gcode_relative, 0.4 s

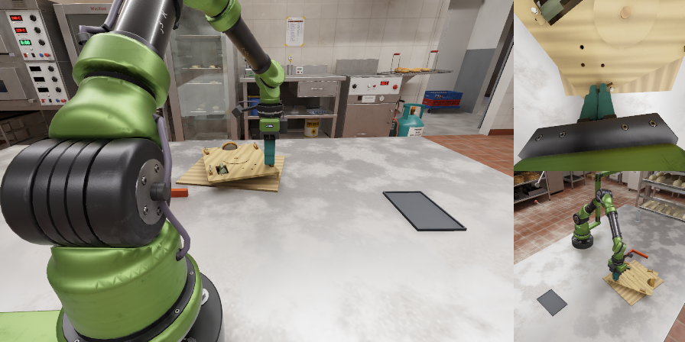R 446 -175 58, 0 0 -100, 100 -9 0, 5. Camera -174 -122 314, 90 -2 -43, -3 -100 -1

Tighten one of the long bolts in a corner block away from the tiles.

G91 G1 X0.3 Y0.3 Z0.0 A0.0 B0.1 C-4.3 S9.4
